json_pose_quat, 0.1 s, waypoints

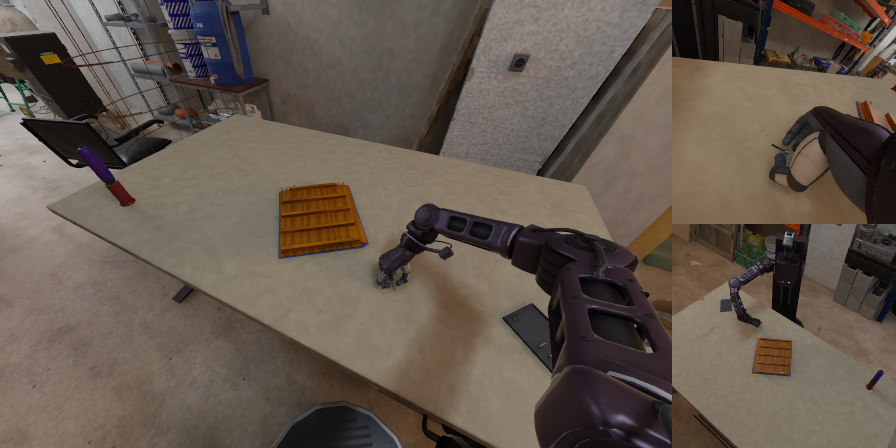R 423 -185 -2, -30 -4 -95, -15 99 1, 7, tips 15 26 90, 15 53 92, 5 37 62, -9 33 55, -18 33 50. Base. Head -5 45. Camera 132 -10 545, 70 -6 -71, -9 -100 0
{"arm": {"position": [0.423, -0.185, -0.002], "rotation": [0.155, 0.073, -0.985, 0.009], "gripper": 0.007, "thumb": [0.015, 0.026, 0.090], "index": [0.015, 0.053, 0.092], "middle": [0.005, 0.037, 0.062], "ring": [-0.009, 0.033, 0.055], "little": [-0.018, 0.033, 0.050]}, "base": [0.000, 0.000, 0.000], "head": [-0.091, 0.794]}

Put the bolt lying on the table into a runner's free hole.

{"arm": {"position": [0.423, -0.186, -0.003], "gripper": 0.006, "thumb": [0.014, 0.026, 0.090], "little": [-0.018, 0.033, 0.049]}, "base": [0.000, -0.001, 0.001], "head": [-0.103, 0.792]}
